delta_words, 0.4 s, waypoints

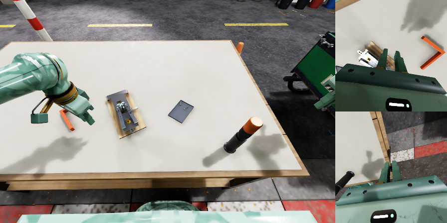R 539 364 288, 0 100 0, 100 0 1, 8. L -284 403 252, 1 100 0, -87 1 48, 20. Base. Camera 524, 0 81 58, 100 0 0

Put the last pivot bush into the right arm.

R right 0 close 8 L right 0 B500445500
